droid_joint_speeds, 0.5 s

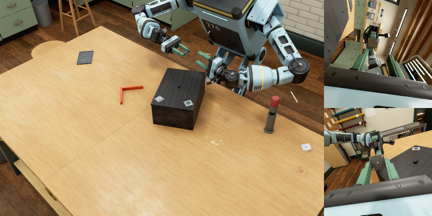R joints 96 46 -78 119 -43 22 -63, 432 13 237, 0 99 -12, 100 0 -2, 36. L joints 79 62 -65 115 -3 42 -16, 432 113 245, 0 -99 17, 0 17 99, 50. Torso joints 376. Base. Camera 1552 1034 1210, -50 -55 -67, -70 71 -6

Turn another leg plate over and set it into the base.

[-0.14, -0.23, 0.11, -0.07, 0.00, -0.13, -0.11, 0.76, 0.00, 0.00, 0.00, 0.00, 0.00, 0.00, 0.00, 0.54, 0.000, 0.000, 0.000, 0.000]
